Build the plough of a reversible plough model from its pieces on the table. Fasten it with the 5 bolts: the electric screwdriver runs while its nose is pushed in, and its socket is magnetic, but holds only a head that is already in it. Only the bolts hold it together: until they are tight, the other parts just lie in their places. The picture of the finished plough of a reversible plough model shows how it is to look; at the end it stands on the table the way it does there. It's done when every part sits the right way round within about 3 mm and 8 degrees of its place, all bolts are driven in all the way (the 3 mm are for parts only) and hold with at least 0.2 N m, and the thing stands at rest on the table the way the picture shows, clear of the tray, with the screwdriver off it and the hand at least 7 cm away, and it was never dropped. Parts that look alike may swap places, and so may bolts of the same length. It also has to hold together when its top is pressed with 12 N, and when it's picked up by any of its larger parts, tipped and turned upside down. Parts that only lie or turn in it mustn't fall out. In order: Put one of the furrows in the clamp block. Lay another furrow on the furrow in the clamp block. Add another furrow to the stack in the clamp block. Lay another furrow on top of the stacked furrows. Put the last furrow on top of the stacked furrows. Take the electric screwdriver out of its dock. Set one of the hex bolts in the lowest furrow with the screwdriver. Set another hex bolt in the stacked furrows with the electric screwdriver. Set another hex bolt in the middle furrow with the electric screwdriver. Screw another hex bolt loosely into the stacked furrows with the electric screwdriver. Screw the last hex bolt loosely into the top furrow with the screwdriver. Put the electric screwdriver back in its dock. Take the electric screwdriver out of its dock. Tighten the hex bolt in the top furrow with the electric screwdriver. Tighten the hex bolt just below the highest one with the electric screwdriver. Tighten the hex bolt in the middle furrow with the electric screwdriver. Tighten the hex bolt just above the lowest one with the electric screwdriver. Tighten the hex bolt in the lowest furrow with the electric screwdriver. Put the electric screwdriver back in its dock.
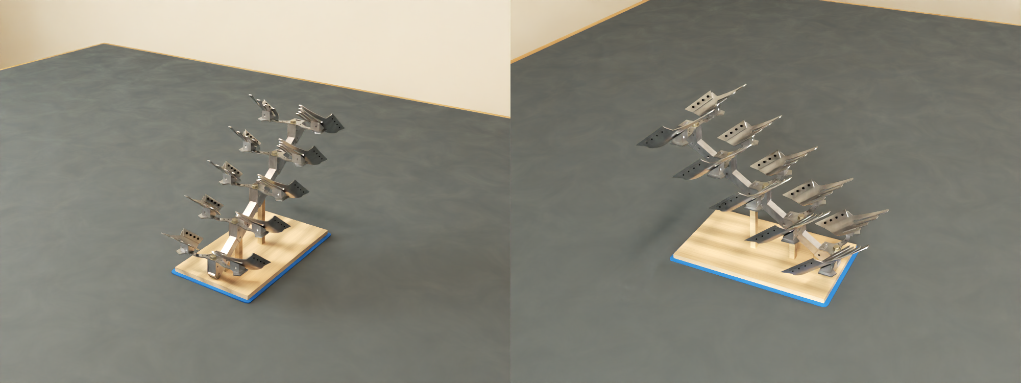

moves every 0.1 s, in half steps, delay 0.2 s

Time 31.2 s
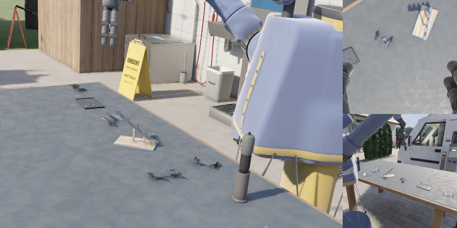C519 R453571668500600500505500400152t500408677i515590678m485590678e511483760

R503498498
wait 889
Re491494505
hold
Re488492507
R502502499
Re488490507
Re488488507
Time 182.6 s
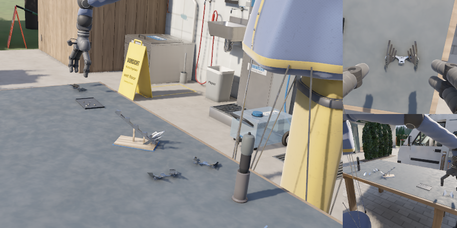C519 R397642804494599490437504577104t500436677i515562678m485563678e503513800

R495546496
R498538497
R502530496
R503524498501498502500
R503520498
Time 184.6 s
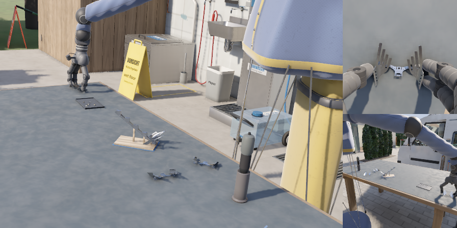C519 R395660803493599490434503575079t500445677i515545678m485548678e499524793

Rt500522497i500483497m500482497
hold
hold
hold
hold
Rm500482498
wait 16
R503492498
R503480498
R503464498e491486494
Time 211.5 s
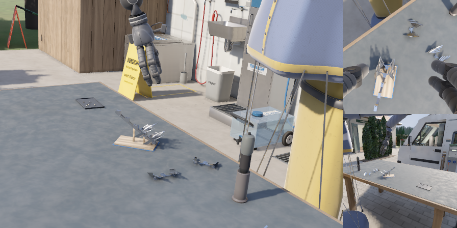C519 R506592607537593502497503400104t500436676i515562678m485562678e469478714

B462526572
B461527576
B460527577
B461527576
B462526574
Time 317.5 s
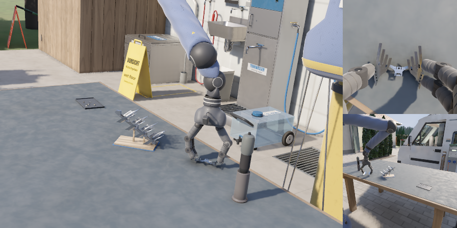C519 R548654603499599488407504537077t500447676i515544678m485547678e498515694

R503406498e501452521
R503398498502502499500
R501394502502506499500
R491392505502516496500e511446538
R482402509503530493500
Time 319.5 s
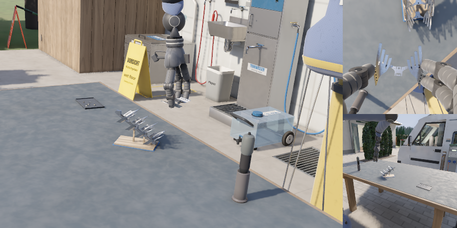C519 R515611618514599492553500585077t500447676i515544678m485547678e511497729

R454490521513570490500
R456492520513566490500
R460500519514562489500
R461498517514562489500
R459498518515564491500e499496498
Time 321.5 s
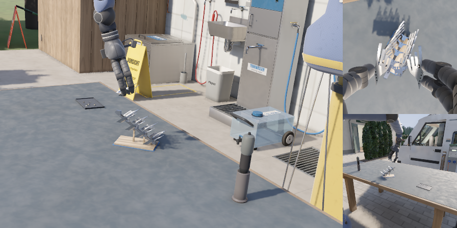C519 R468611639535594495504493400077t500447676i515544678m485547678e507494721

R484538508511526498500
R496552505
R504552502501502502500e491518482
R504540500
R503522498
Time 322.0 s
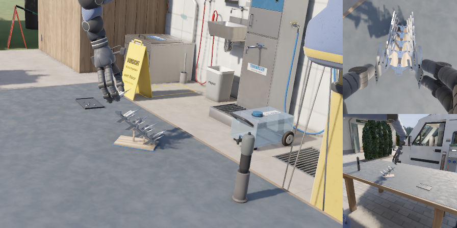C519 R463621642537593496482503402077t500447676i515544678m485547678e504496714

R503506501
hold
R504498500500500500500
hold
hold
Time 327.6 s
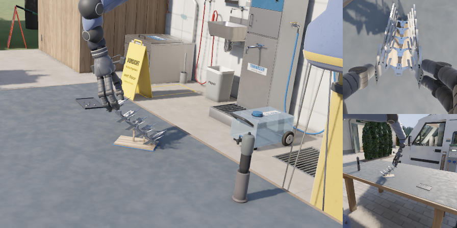C519 R464627642536593496482503402077t500447676i515544678m485547678e504497713

R508500498502500508500
R510502497501500509500
R508506498
R506508499
R502506499501500502500
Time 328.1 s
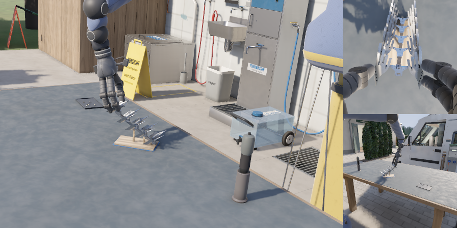C519 R465629641531595497482503402077t500447676i515544678m485547678e505497716

R502502499
hold
R505498501
hold
hold
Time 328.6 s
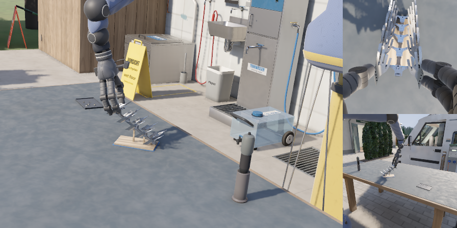C519 R465630641530595497482503402077t500447676i515544678m485547678e505498716

R503500501t500521498
R504500502
hold
R502500503
hold
R505498504
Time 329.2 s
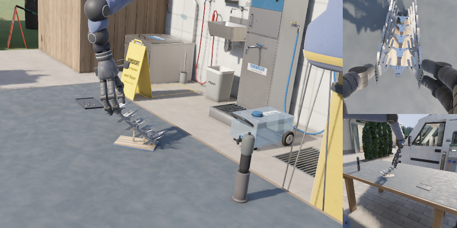C519 R465630641530595497482503402077t500447676i515544678m485547678e505498716

R504498502
R504498500
hold
R504498500499500498500
R504498500500500496500
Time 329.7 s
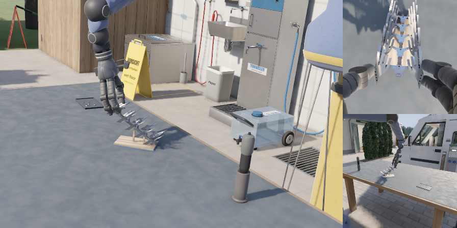C519 R465630641530595497482503402077t500447677i515544678m485547678e505498716

R504498500499500494500
R504500500499500494500
R504500500499500494500
R504500500499500494500
R502500499500500496500
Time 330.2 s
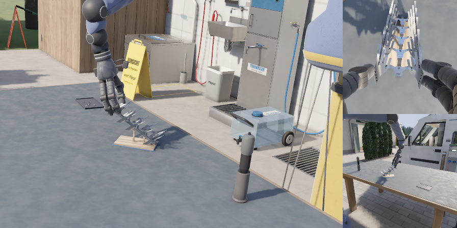C519 R465630641534594496482503402077t500447677i515544678m485547678e504498714

hold
hold
hold
hold
hold
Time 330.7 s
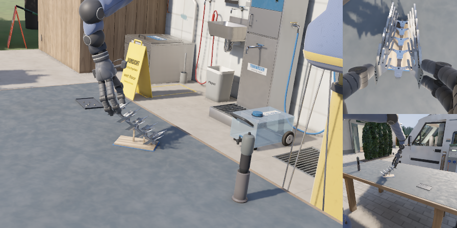C519 R465630641537593496482503402078t500446677i515545678m485548678e504499713

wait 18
Rt500518498i500486498m500485498
Rt500508500i500494500m500494500
Rt500499500i500501500m500501500
Rt500498500i500502500m500502500
Rt500497500i500503500m500503500
Rt500497500i500504500m500504500
Rt500490500i500514500m500511500
Ri500515500m500512500
Rt500496500
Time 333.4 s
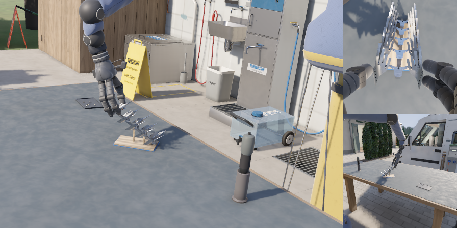C519 R465630641537593496482503402089t500440677i515551678m485553678e504499713

hold
hold
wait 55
R504492500
R504482500e496486489
R503466501e496470489
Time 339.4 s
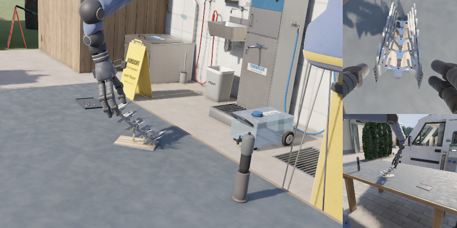C519 R465630641537593496482503402104t500436677i515562678m485562678e504499713

R503452501e496458489
R504444500e497452490
R503438501e496446489
R503438501e496444489
R503444501e496450489
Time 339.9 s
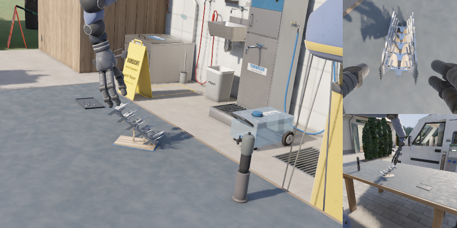C519 R465616641537593496482503402104t500436677i515562678m485562678e504486713

R502452499e496460486
R503466501
R503484501e497490488
hold
hold
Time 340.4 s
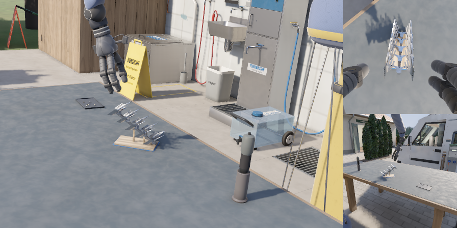C519 R465608641537593496482503402104t500436677i515562678m485562678e504476713

hold
hold
R504494500
hold
hold
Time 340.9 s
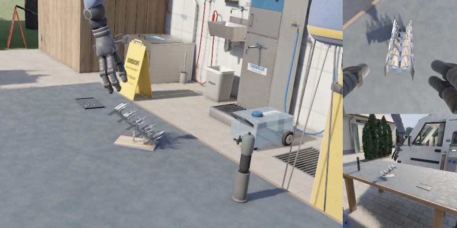C519 R465608641537593496482503402104t500436677i515562678m485562678e503475713

hold
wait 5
R504488500t500507500i500491500m500492500
R506474499499502498500i500489500m500488500
R520464490496508500500t500507500i500495500m500490500
R544462476489516502500t500507500i500495500
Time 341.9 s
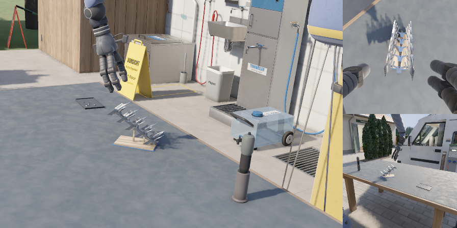C519 R465605641537593495481502402092t500441677i515556678m485556678e504475714

R567472464485526502500t500499500m500499500
R583486455479532501500t500505500i500492500m500494500
R592494447476536498500t500515499i500486499m500486499
R592498444472536496500t500517499i500486499m500486499
R593498446471536494500t500498500i500505500m500505500
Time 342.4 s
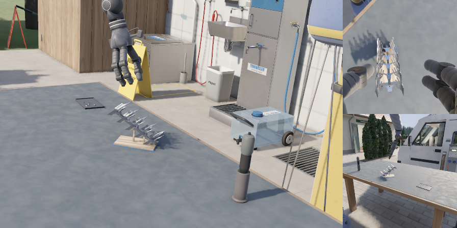C519 R483600630532591474458489410074t500450677i515546678m485546678e514475734

R593498446472536492500i500510501
R593498446470536490500
R593498446469534488500m500504500
R595500448468532486500
R595502448469532484500
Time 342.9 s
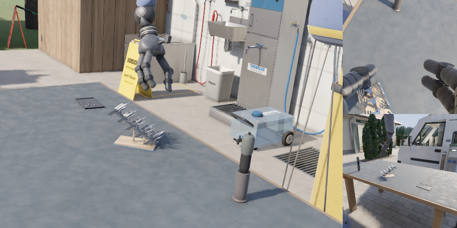C519 R507600614524579444431474433079t500448677i515550678m485550678e525476749

R593502446468530482500
R592502444468528482500
R593502446467528480500
R593502446468526477500e475530466
R593502446468524477500
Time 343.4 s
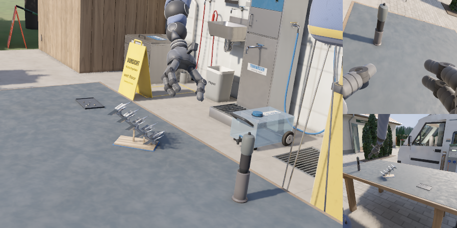C519 R534601596516555418410474465080t500448677i515550678m485550678e526479750

R592500444468522477500
R595506448467520476500
R593512446466518474500e460600410
R586528448467514476500
R577550453470512478500
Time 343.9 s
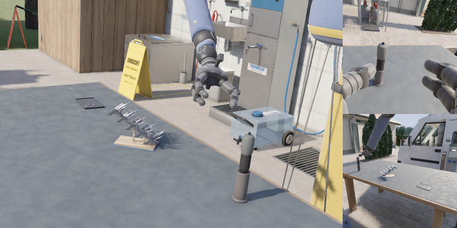C519 R557602580509526404401489488080t500448677i515550678m485550678e516497732

R564570463477510481500
R548586476483506487500e512622420
R531588486489504493500
R517578494
R509564499e515550470
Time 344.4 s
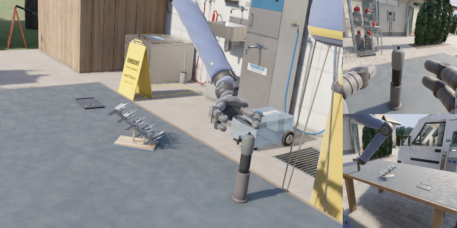C519 R569622573506509401400501494080t500448677i515550678m485550678e516528710

R504544500
R503526498
R502510499
hold
hold
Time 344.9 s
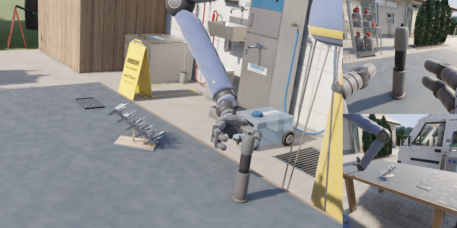C519 R569631572505508401400500495080t500448677i515550678m485550678e518537705

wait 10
R503498498
R504500488
R505500474
R504502456
R504504441e497516460
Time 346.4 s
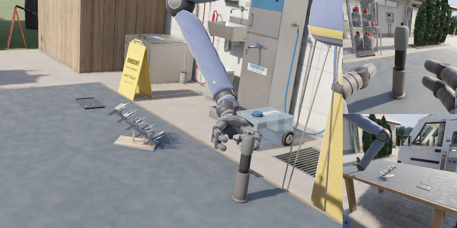C519 R570631569505509401400500495080t500448677i515550678m485550678e518538703

R506506436
R505506439
R506502448
R505500457
R505500466e495506473
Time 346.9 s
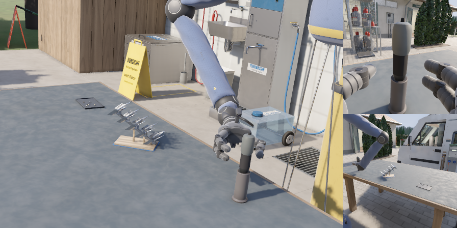C519 R570633555505508401400500495080t500448677i515550678m485550678e518544692

R505500474
R504500484
hold
hold
hold
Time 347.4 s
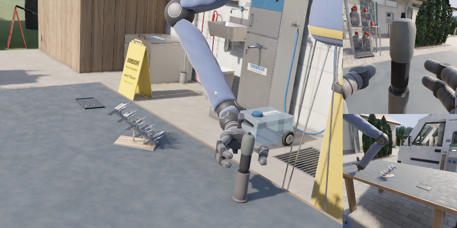C519 R571634548505509401400500495080t500448677i515550678m485550678e518545687

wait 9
Rt500505500i500495500m500495500
hold
Rt500505500i500495500m500495500
Rt500505500i500495500m500495500
Rt500505500i500495500m500495500
Rt500505500i500495500m500495500
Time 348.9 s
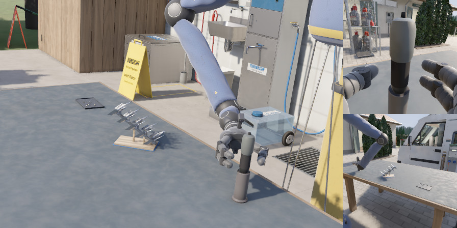C519 R571634548505509401400500495067t500454677i515544678m485544678e518545688

Rt500505500i500495500m500495500
Rt500505500i500495500m500495500
Rt500505500i500495500m500495500
Rt500505500i500495500m500495500
Rt500505500i500494500m500495500
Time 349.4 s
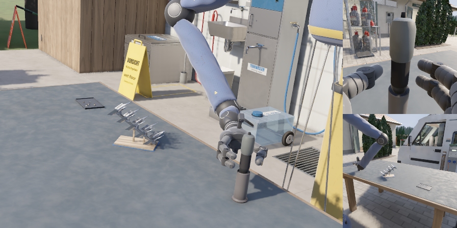C519 R571634548505509401400500495054t500461677i515538678m485538678e518545688

Rt500505500i500494500m500495500
Rt500505500i500494500m500495500
Rt500505500i500494500m500495500
Rt500505500i500494500m500495500
Rt500505500i500494500m500495500
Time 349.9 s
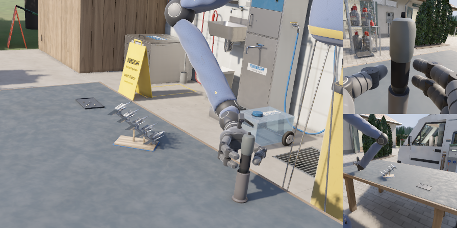C519 R571634548505509401400500495038t500469677i515529678m485530678e518545688

Rt500505500i500494500m500495500
Rt500505500i500494500m500495500
Rt500501500i500499500m500495500
Rt500505498i500495498m500496499
Rt500513495i500489496m500491497
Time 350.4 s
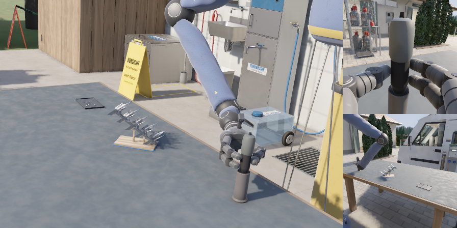C519 R570634548505509401400500495028t500473677i515524679m485525679e518545688

Rt500521492i500483494m500485495
Rt500522491i500483494m500484494
Ri500482494
Rt500521492m500484494
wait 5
R503490501
R503476501
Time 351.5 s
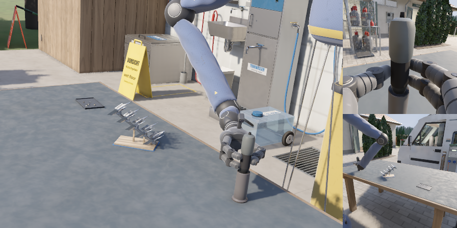C519 R571634547505509401400500495025t500475676i515523678m485524678e518545687

R503458501
R503436498e482462516
R503422498
R503416501
R503418501e481450526
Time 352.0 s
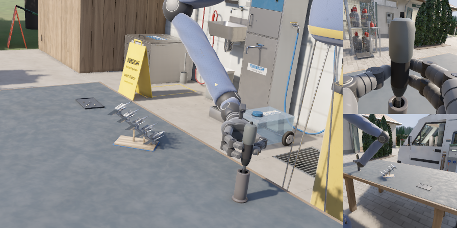C519 R571619547505509401400500495025t500475676i515523678m485524678e515538692

R502426499
R502438496498498501500
R503454498
R503470501
R503486501
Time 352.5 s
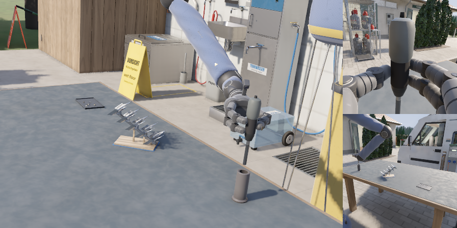C519 R571603547505509401400500494025t500475676i515523678m485524678e511528697

hold
hold
hold
hold
hold
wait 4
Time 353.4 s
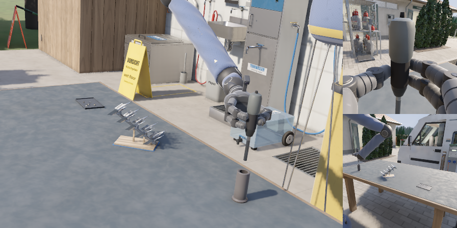C519 R571603547506509401400500494025t500475676i515523678m485523678e511527698

hold
hold
hold
hold
hold
hold
hold
hold
hold
hold
hold
hold
hold
hold
hold
hold
hold
hold
hold
hold
hold
Rm500484494
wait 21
B502494495
B506485487
B510477480
B513470474
B516464469
B517460466
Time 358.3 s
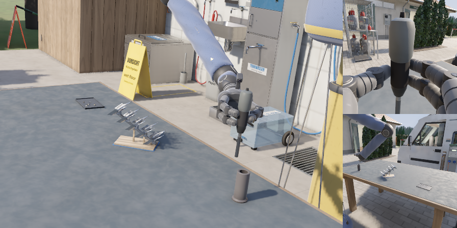C519 R557603558500509400400500500025t500475676i515523678m485523678e506527712

B516460466
B515463468
B514468472
B511474478
B507482485
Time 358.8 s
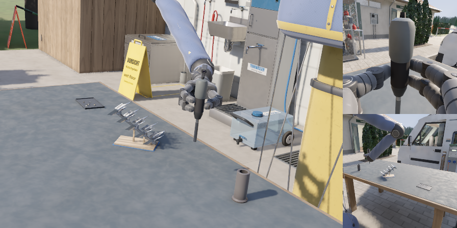C519 R529603584488509401401500512025t500475676i515523678m485523678e497527742

B504492493
hold
hold
hold
hold
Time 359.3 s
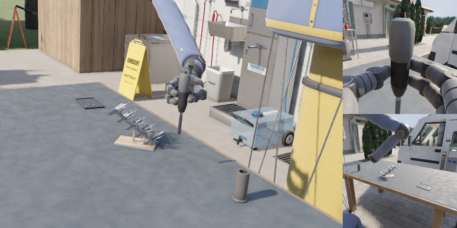C519 R523602589485509401401500515025t500475676i515523678m485523678e495528749

hold
hold
hold
hold
hold
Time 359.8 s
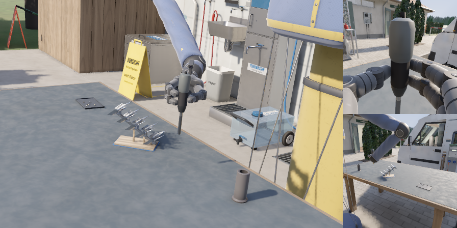C519 R523603590485509401401500515025t500475676i515523678m485523678e495527749

hold
hold
hold
hold
hold
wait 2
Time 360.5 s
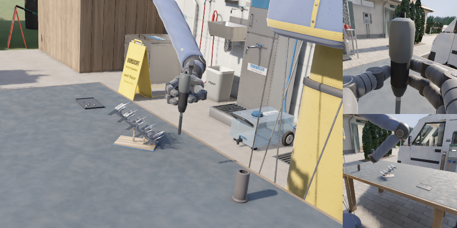C519 R523603589485509401401500515025t500475676i515522678m485523678e495527749

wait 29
Rt500520492
hold
hold
hold
hold
hold
hold
hold
hold
hold
hold
hold
hold
R503490501
R503474501
R494460506506500499500
R477452516518500499500
R459458529528500497500
R446478538536498494500e496388559
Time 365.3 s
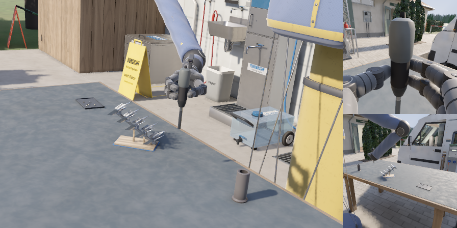C519 R519595592485518403401500515025t500475676i515522678m485523678e495519755

R439494542541498494500
R435502544544498495500
R436506545545500494500
R436508545545500494500e499424522
R437514547545498494500
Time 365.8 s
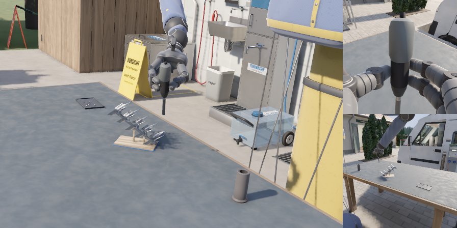C519 R504596603487550414401500515025t500475676i515522678m485523678e495494768

R432518553550500493500
R432518553548500494500
R436524553545500494500e472458465
R445522547541500494500
R460514534530500496500
